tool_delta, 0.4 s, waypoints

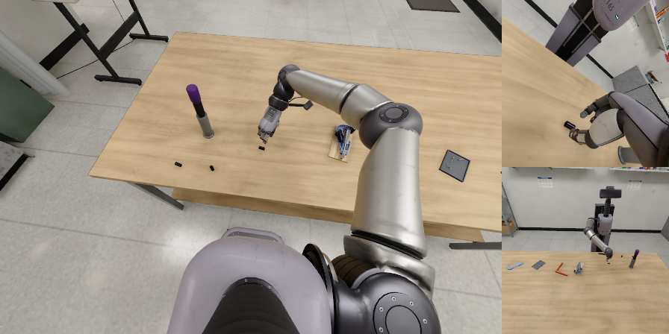R 63 501 361, -1 100 1, -59 0 -80, 14, tips 13 21 105, 13 58 105, 5 36 62, -9 34 56. Base. Head 8 64. Camera 568, 0 90 44, 100 0 0

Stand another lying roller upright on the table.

R485526519500501472501t500501500i500500500m500500500r500500500 B500500500
